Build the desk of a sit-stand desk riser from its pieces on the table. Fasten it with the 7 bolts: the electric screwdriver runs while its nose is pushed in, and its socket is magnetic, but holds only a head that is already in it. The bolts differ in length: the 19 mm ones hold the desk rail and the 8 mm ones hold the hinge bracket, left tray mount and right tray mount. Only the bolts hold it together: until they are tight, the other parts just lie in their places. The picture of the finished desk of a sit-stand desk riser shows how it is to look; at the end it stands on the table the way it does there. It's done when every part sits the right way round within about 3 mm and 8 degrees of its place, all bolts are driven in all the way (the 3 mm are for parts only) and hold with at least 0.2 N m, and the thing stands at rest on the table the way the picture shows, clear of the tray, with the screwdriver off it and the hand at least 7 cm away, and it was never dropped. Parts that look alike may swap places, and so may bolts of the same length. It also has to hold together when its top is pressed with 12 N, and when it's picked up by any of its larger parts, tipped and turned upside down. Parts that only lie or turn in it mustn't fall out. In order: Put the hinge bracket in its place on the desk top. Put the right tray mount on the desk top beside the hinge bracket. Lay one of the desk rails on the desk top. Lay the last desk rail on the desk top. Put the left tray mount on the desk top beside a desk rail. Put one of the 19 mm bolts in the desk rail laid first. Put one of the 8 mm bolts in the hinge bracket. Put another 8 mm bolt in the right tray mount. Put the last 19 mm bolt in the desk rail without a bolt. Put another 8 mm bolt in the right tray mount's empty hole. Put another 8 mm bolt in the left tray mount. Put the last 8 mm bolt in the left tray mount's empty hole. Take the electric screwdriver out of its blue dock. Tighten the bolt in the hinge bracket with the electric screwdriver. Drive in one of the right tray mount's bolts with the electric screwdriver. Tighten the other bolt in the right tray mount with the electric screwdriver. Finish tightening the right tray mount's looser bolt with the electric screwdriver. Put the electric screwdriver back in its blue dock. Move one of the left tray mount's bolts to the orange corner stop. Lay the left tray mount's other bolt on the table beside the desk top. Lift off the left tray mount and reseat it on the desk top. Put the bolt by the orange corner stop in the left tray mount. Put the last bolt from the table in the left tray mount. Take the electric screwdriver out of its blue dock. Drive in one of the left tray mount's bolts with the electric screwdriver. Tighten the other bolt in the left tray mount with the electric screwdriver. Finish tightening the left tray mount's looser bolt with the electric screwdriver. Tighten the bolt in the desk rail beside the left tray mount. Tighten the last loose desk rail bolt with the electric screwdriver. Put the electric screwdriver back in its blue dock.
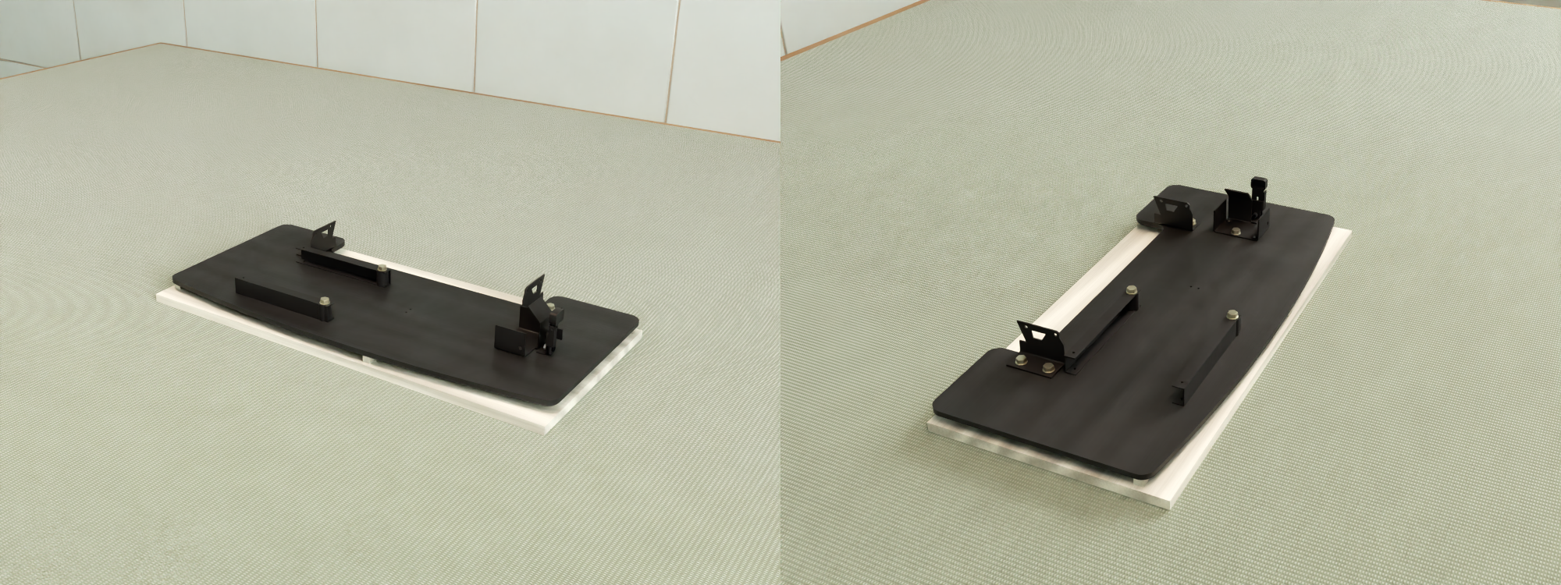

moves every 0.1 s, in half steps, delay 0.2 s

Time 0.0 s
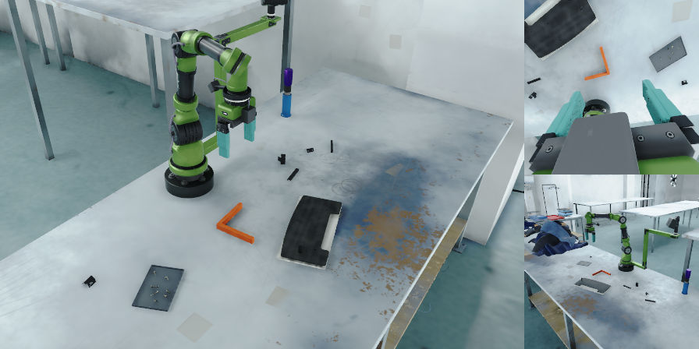C534 R485660523500600500441500419094e448616591

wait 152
R500500500500500500460
R503502503500500500460
R507504510500500500460
R518510522500500500460
R530518536500498500460
R542526549500496497474
R551532563500496497500
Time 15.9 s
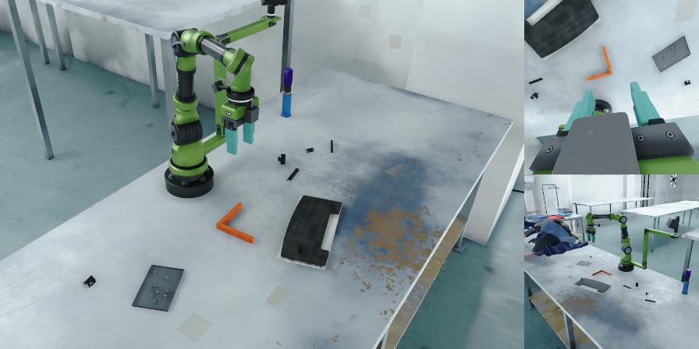C534 R488662527500600500441500419054e448616592

R555536570500494497500
R560536574500492494500
R562536574500488492500
R564536572500486492500
R561538573500486492500
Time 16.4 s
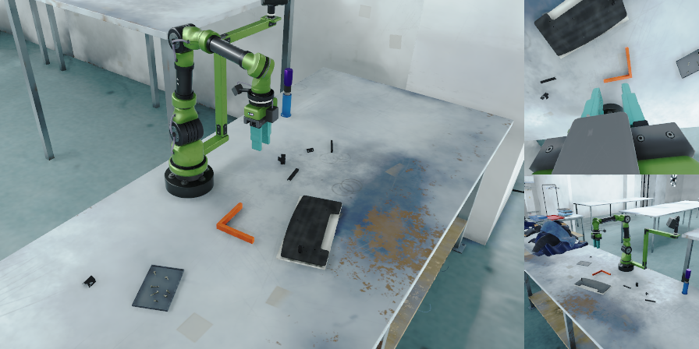C534 R503672545504600499446501416032e445615599

R557540577500484489500
R551540580500484489500
R544538582498484490500
R536538585498484490500
R530538588498484490500
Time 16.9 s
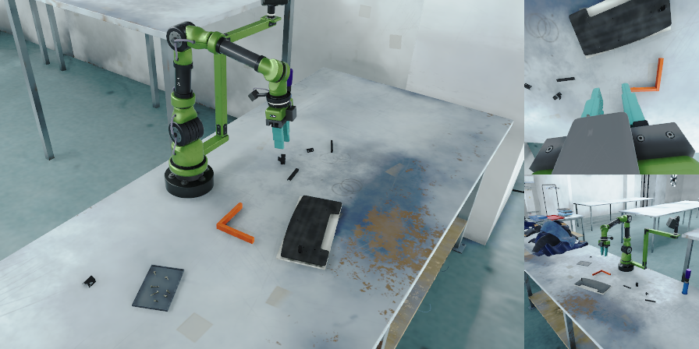C534 R519683566513599499459505409032e444615603

R522538591498484490500
R515540593498484490500
R508540595498486490500
R501538593495486490500
R497538592495484490500
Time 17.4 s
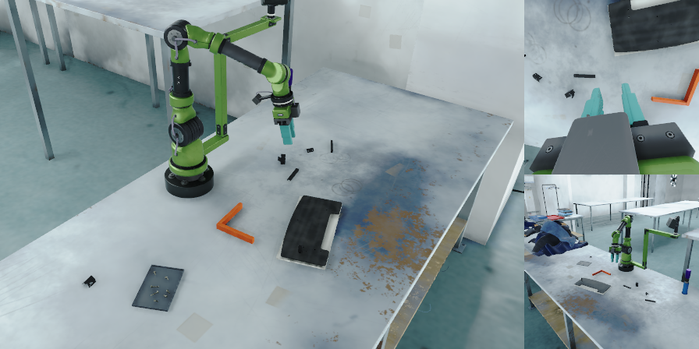C534 R526694591522598499474505404032e441615606

R497538592498484490500
R497540592497486492500
R495546594497486492500
R496554586497486492500
R497560577495490493500
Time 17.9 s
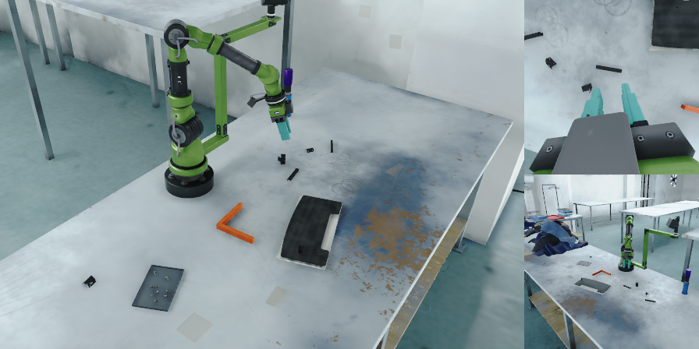C534 R525705617530595499488502401032e438615609

R497564565497492494500
R497566554501494496500
R499572540500496497500
R500578527
R499564516501500499500
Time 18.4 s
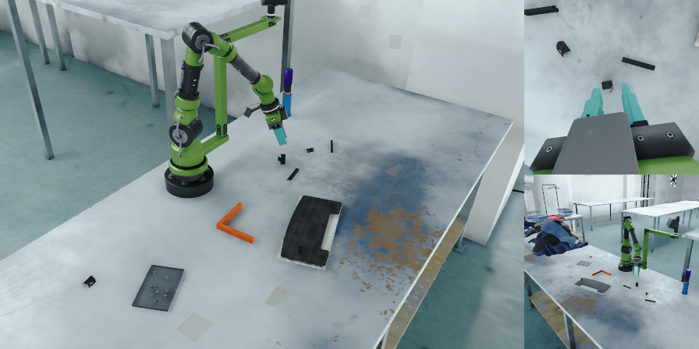C534 R524722636535594499497500400032e454616603

R499538504
R500518500
R503508500
hold
R500500500
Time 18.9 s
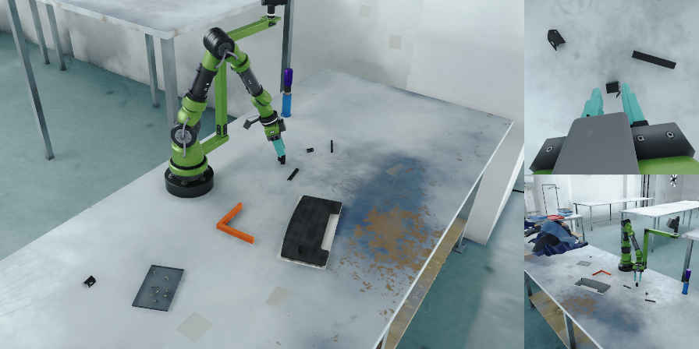C534 R524735639536593500498500400032e470620604

hold
R500500500
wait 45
R500502500
R499502499
R499504499
R498506496
R497510497
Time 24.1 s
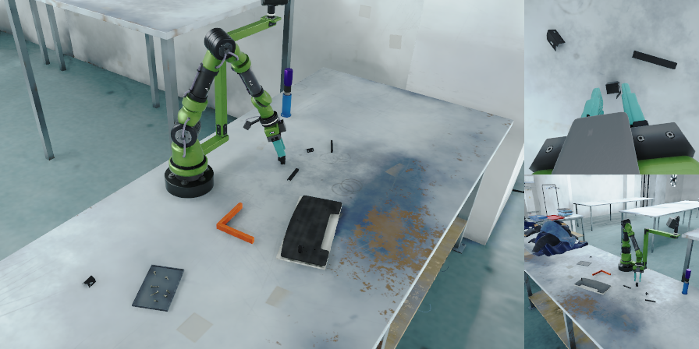C534 R524735639536593500498501400032e470620604

R499514499
R499518499
R499518499
R500514500
R500508500500500500468
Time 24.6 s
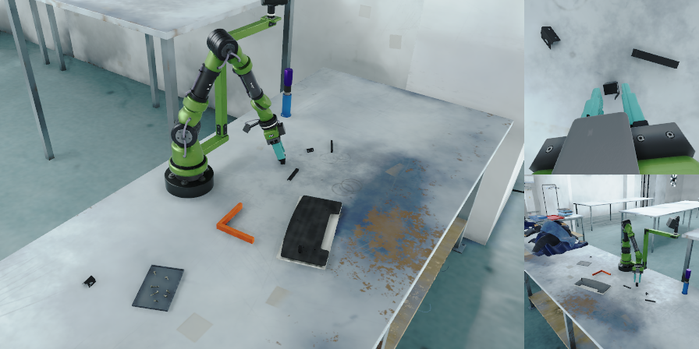C534 R524738638536593500498500400032e473621605

hold
hold
hold
hold
hold
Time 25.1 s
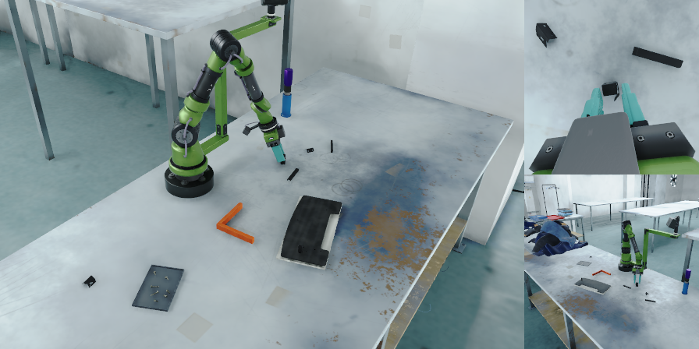C534 R523740638536593500498501400027e475622606

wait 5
Re488496519
hold
hold
hold
hold
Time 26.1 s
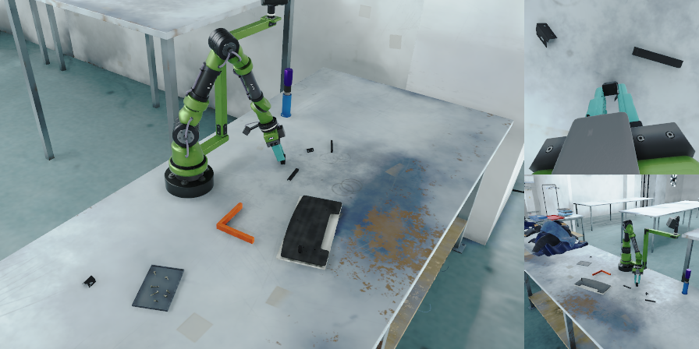C534 R523740638536593500498501400022e473621608

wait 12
R500496500
R500490500
R500476497
R501462487497498500500
R508456459489492503500
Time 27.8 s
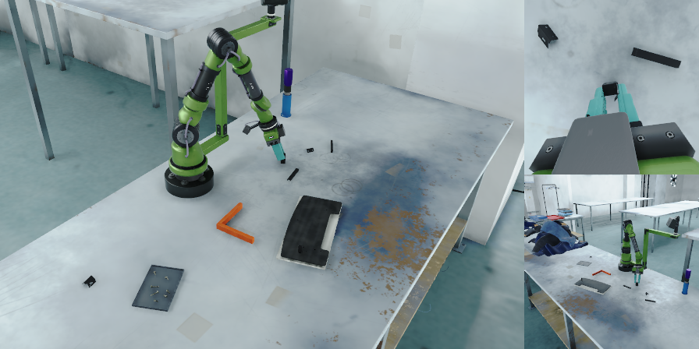C534 R523739638536593500498501400022e472621608

R511460432479486505500
R514472417465476508500
R513486412453466516500
R512494408444460522500
R510498403439458528500
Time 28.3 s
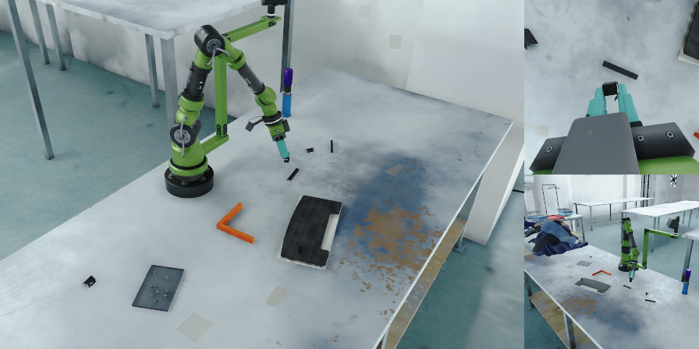C534 R526729622532594485513480403022e463618603

R507500401439458534500
R504500401442458539500
R497500400444460546500
R489500400445462550500
R480500403447466555500
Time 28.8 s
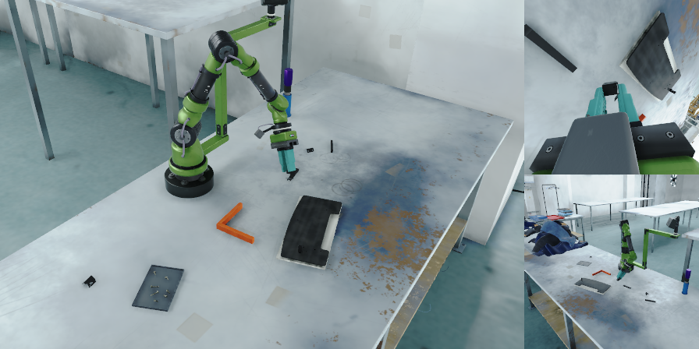C534 R528729595517583446558448438022e473621601

R474500408450470557500
R467502409454474561500
R461504412459478563500
R460512417465484555500
R463524422473490544500
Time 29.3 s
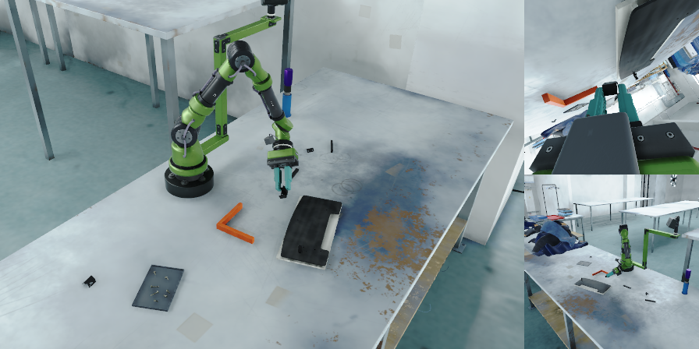C534 R520729569498555416594473480022e486628602

R471538440484494529500
R481548461491498516500
R491542481496500507500
R497530494
R500518500e512514492
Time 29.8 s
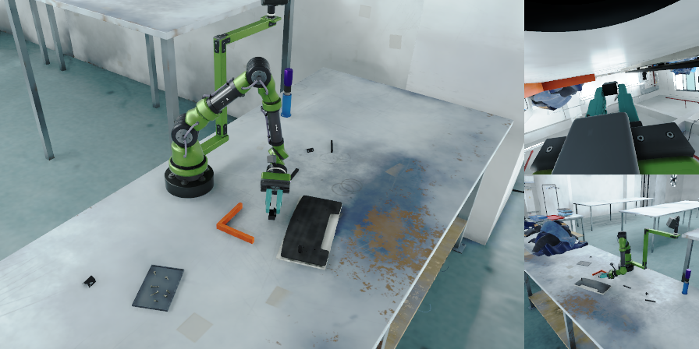C534 R512738553489536407599500488022e499640601

R501510501
hold
hold
hold
hold
hold
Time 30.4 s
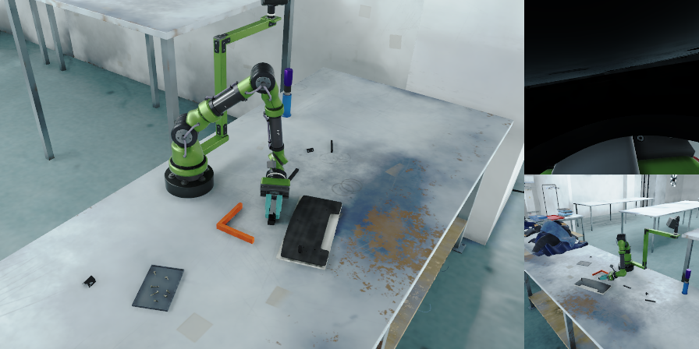C534 R512741553489537408599500489022e503644600

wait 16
R500502500
hold
R501504499
R500504500
R500502500
hold
hold
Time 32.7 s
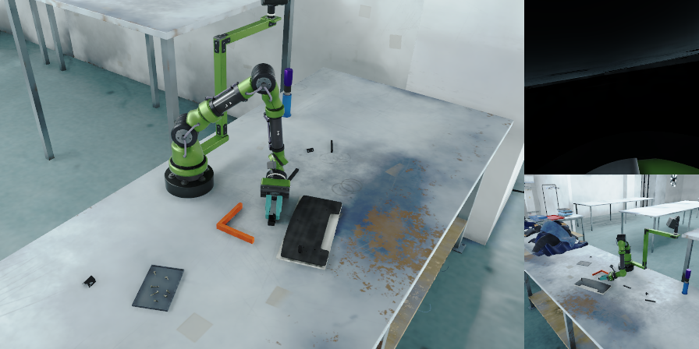C534 R512742553489537408599500489022e503645600

hold
Re501500514
R500500500500500500515
R500500500500498500506
hold
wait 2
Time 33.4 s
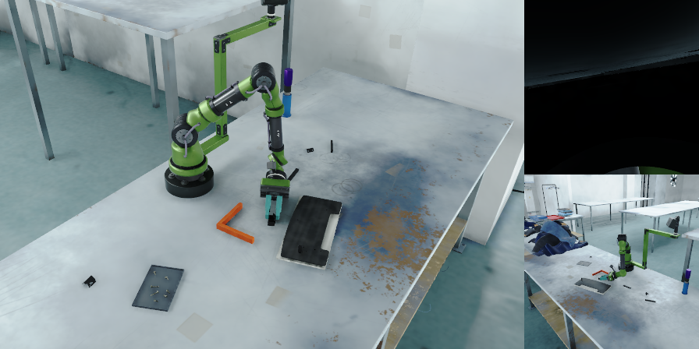C534 R512742553490537408599501489026e503645602

R500498500
R500496500
R500488500
R500480500
R500472500
R500466500
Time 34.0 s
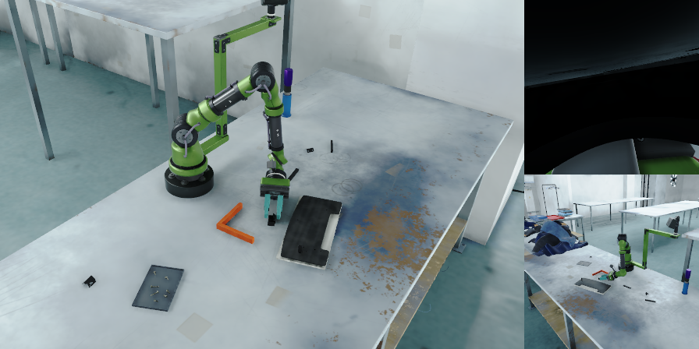C534 R512741553490537408599501489028e502644602

R500468500
R500476500
R500488500
R500496500
hold
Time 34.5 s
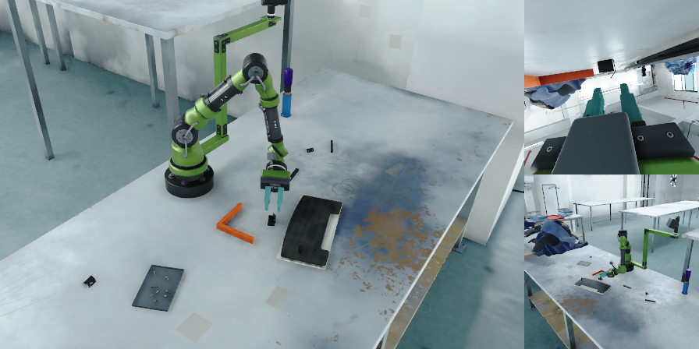C534 R512733553490537408599500489028e497637602

hold
Re501502531
hold
hold
hold
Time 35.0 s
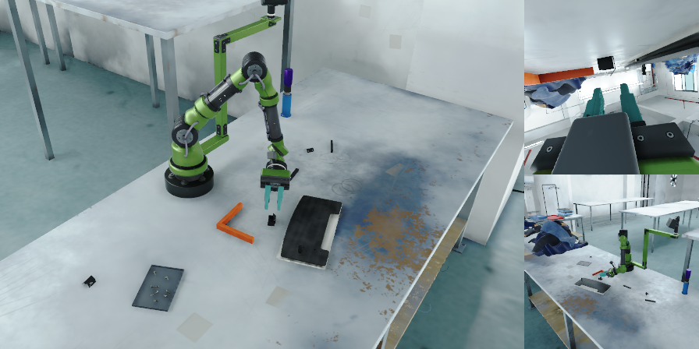C534 R512733552490537407599501489028e496637605

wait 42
R500498500501502499514
R500496500503502494500
R499496499509506484500
R498494496523516467500
R500494494535526450500
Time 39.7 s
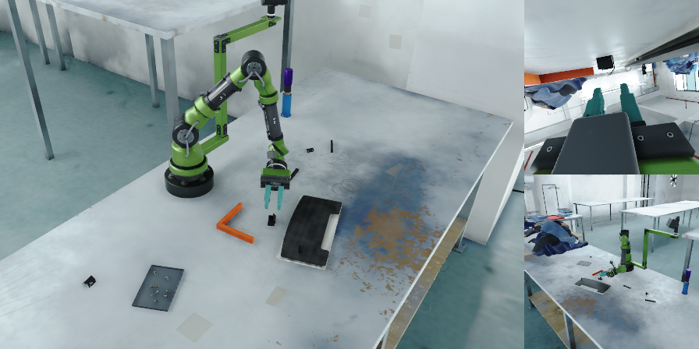C534 R512732553490538408599499488034e495636606

R498500493542536443500
R497504494546544442500
R500506497545548446500
R501506499545550451500
R499506499545554457500
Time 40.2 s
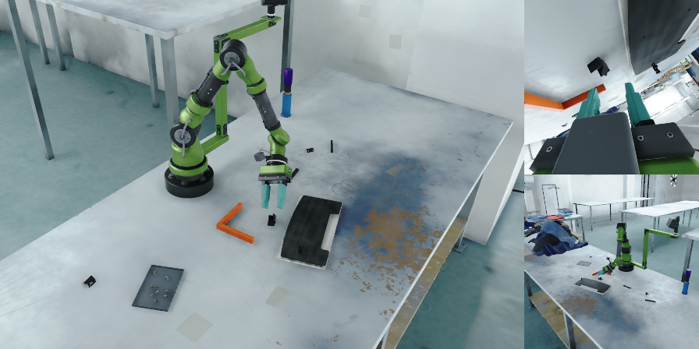C534 R512732551491569428582465456042e479624595

R500506500547558464500
R503508500548562468500
R501508501548564474500
R500510500547566481500
R501512501542556487500
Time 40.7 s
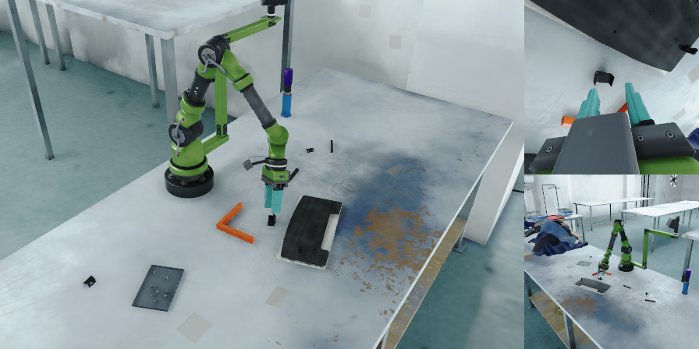C534 R512734551496595469530471409042e467620587

R501516501527532495500
R500516500511514500500
R500514503503504500500
R500508503
R499504501
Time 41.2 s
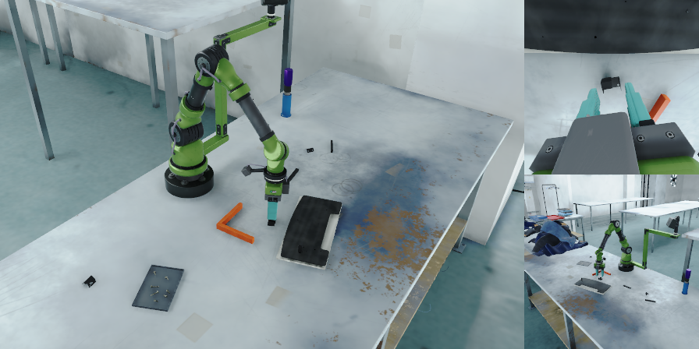C534 R512737551499600500488500401042e467623578

hold
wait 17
R500502500
R499510501
R499524501
R500532500
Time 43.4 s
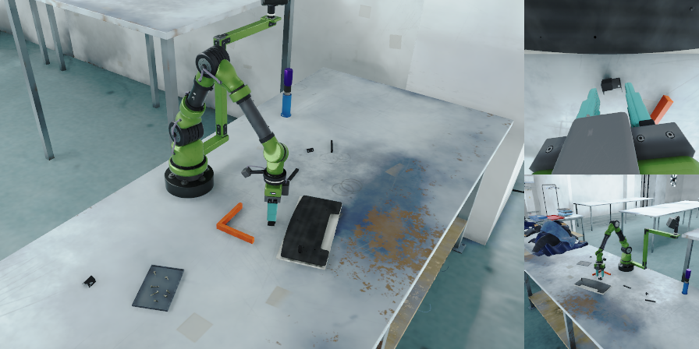C534 R512738551499600500488499401042e467623577

R500528500
R499520499
R499512499
R500506500500500500460
R500500500500500500460
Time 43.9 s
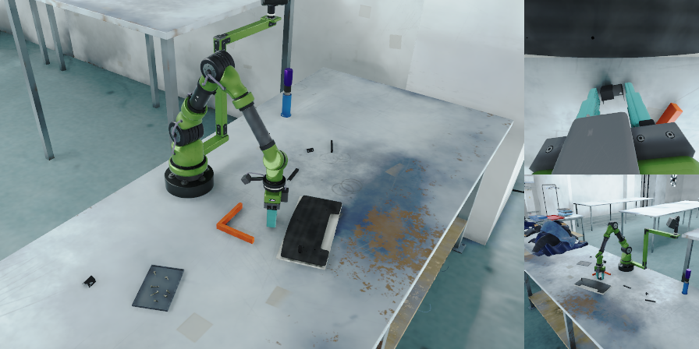C534 R512745551499600500488500401042e471626574

R501500499500500500460
hold
R500500500500500500466
hold
hold
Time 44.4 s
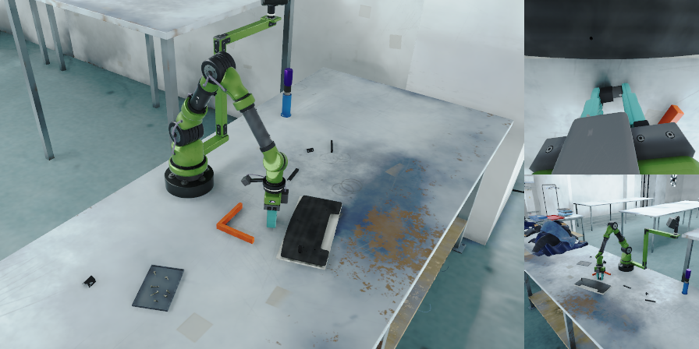C534 R512746551499600500488500401033e471626574

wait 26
R500494500
R500488500
R504472496500504500500
R508454488500514500500
R520452472501544499500
R532460453501574499500
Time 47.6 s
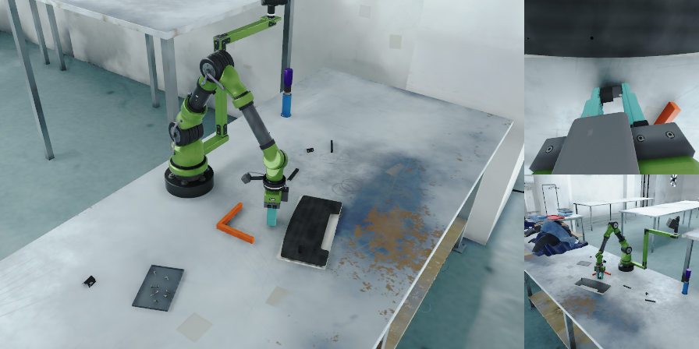C534 R512743550499600500487499401032e470625575

R537474445500592500500
R537486445500600500500
R537494445500600500500
R536500443500600500500
R537504439500602500500
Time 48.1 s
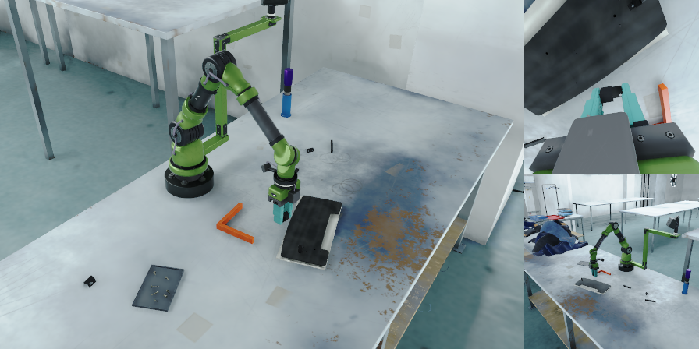C534 R520733538500600501426500432032e473627575

R540508439500602500500
R540514442500582500500
R536518446500556500500
R521524465499528499500
R508528486499510499500
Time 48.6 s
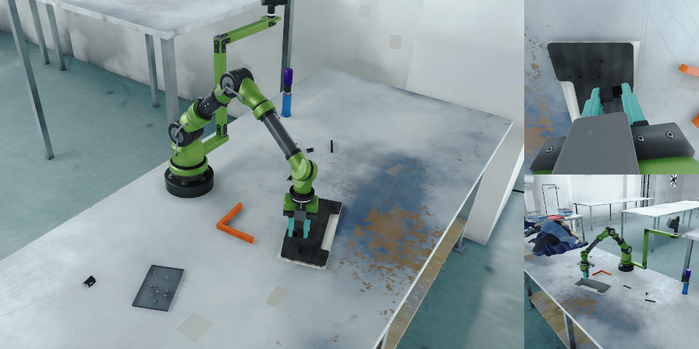C534 R531735522500600502402500518032e485637569

R501522496
R499512499
hold
R500502500
hold
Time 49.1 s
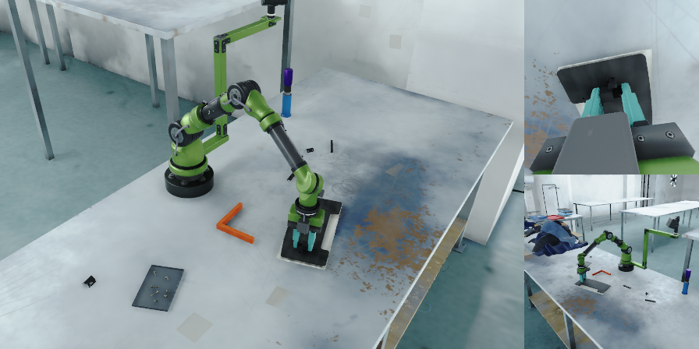C534 R534740517500600501405500531032e489643566

hold
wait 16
R499502501
R499506501
R499506501
R499506501
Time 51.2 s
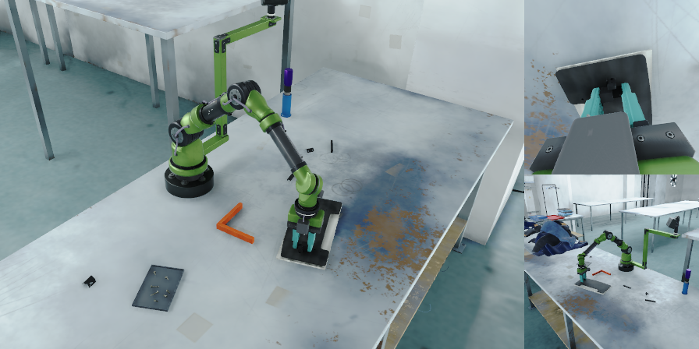C534 R533741517500600501405500530032e489643566

R500504500
hold
hold
hold
hold
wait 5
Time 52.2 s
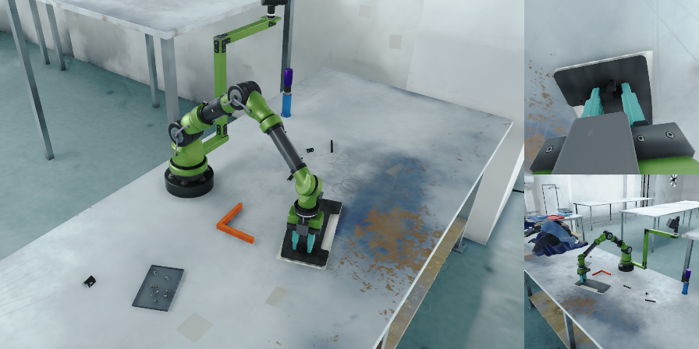C534 R533742517500600501405500530032e489643566

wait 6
R501500501501500499515
R501500501501500499505
hold
R501500501500500500500
hold
hold
R499496499
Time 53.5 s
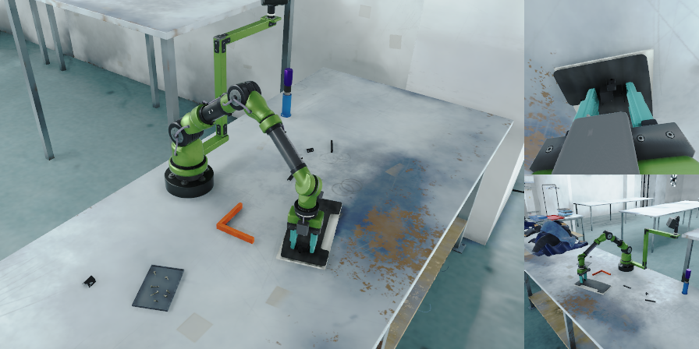C534 R534742518501600502405500530046e489643566

R499488499
R499478499
R500468500
R500462500
R500466500
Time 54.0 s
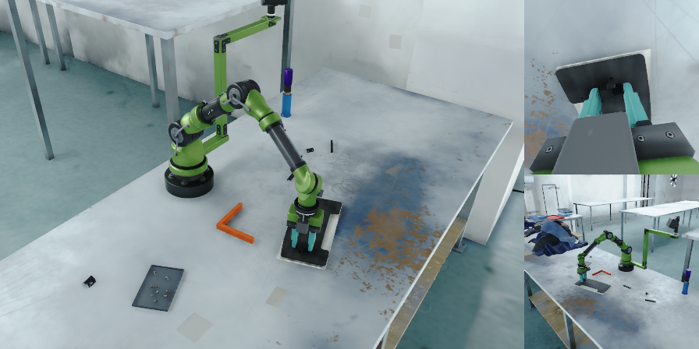C534 R533740517501600501405500530037e489642566

R500476500
R500488500
hold
hold
hold
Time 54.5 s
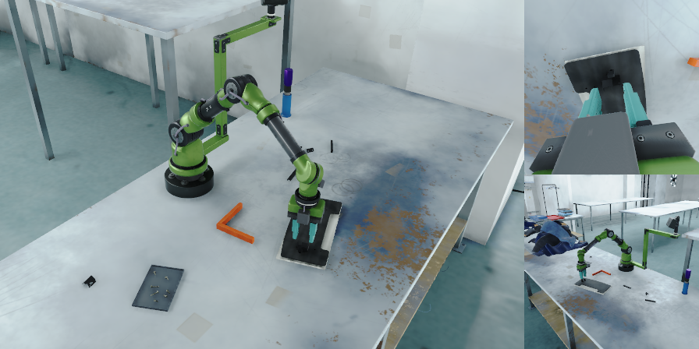C534 R533732517501600501405500530037e487639568

Re507502507
hold
hold
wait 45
R500494500
R500488503
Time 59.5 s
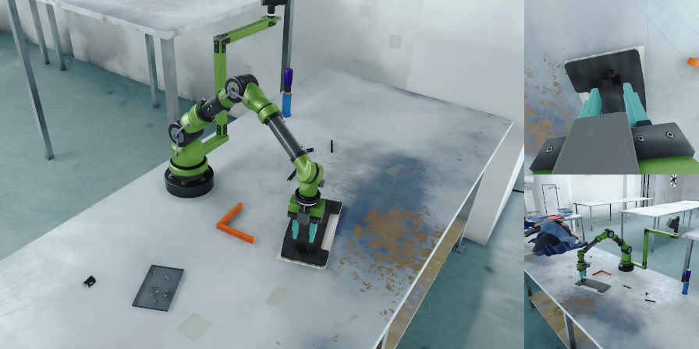C534 R533732517501600501405500530037e488639569

R502474513
R502460524500498500500
R506456546499496499500
R511460570496496499500
R513472586496494499500
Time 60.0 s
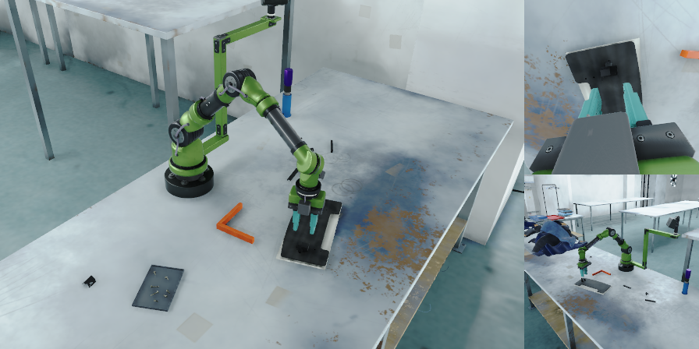C534 R534725521501600501404501529037e486636572

R515484593494492497500
R515492598491488498500
R514498603491486498500
R514502603491484498500
R514502600489484498500
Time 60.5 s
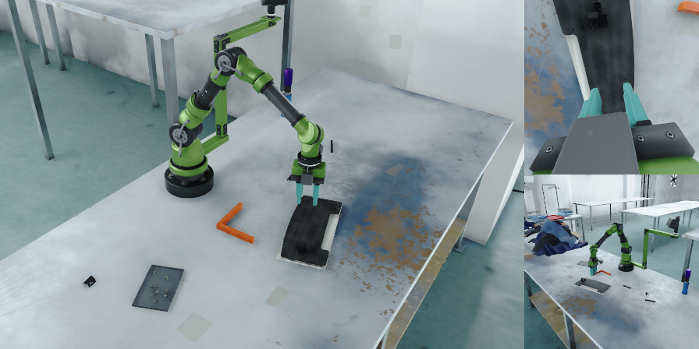C534 R538720546504600495402505521037e480626587

R512502599489484498500
R511502594489484498500
R512500593489484498500
R511498594487482499500
R510498596487482499500
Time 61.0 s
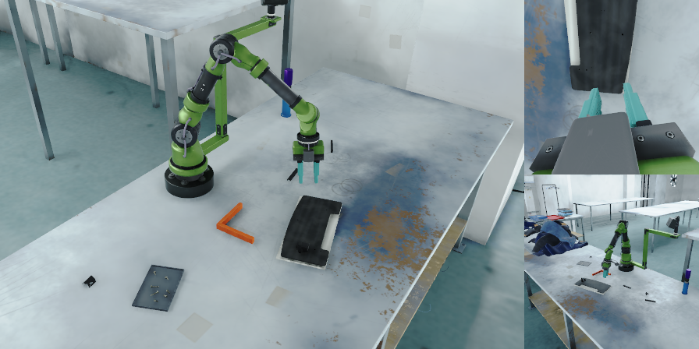C534 R541720574508598484401509505037e474622599

R511498594487484499500
R512498596487484499500
R514500597487484499500
R512502599487484499500e518510525
R512504599487484502500e525514515
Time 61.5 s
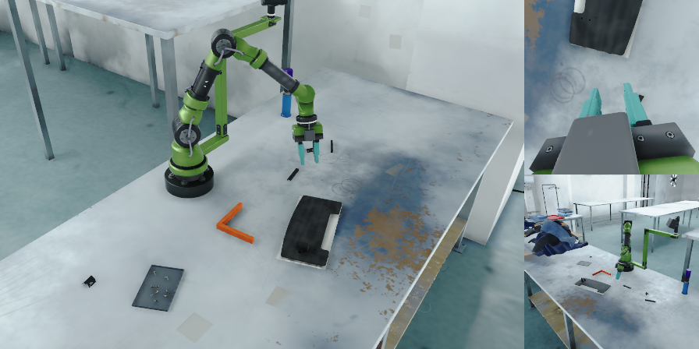C534 R545720600512596474401509487037e473621609

R512502596487484502500e532518516
R512500599486484501500e536524520
R514500597487486499500e543530521
R515502596489486500500e546536524
R515508593490486502500e551544528
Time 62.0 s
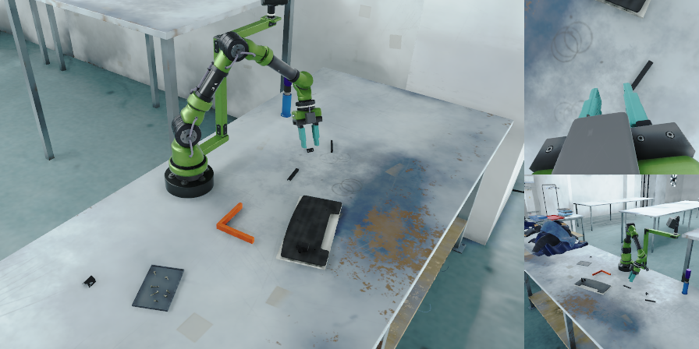C534 R548720628516592463404506472037e480626615

R514518594490488502500e555552532
R512534587492492500500e557562533
R509548576494494500500e555568532
R508564553497496500500e549566523
R506574532
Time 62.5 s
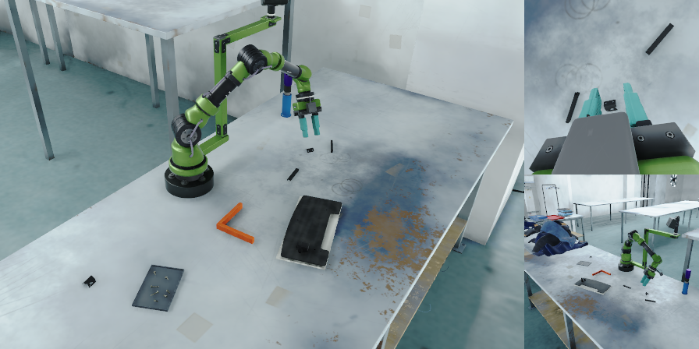C534 R552727655519588456408501461037e498643625

R503560514500498500500
R502534504e516522501
R501516501
R501508501e510510493
hold
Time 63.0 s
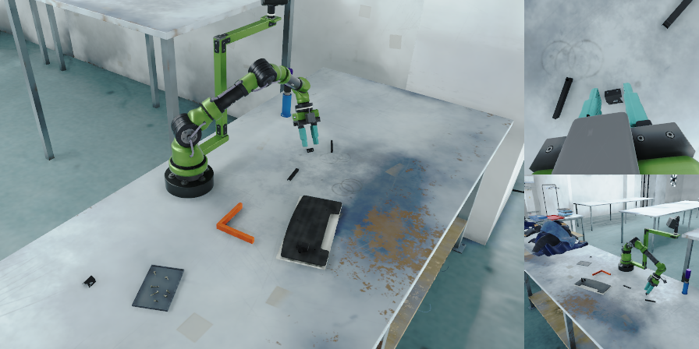C534 R553740659520588456408500460037e503652628

hold
R500500500
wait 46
R499504499
R499508499
R500514500
